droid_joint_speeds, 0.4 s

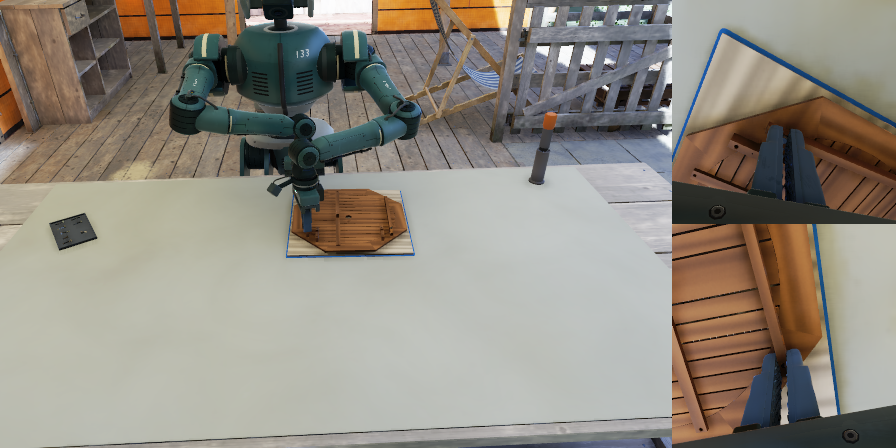R joints 85 4 -104 108 -106 79 -73, 322 56 34, 13 0 -99, 1 -100 0, 7. L joints 76 21 -86 86 -103 87 -12, 481 59 40, 0 -1 -100, -97 -23 0, 5. Torso joints 324. Base. Camera 1610 95 793, -83 3 -55, 5 100 -1

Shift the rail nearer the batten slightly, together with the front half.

[0.00, 0.00, 0.00, 0.00, 0.00, 0.00, 0.00, 1.00, 0.00, 0.00, 0.00, 0.00, 0.00, 0.00, 0.00, 1.00, 0.000, 0.000, 0.000, 0.000]
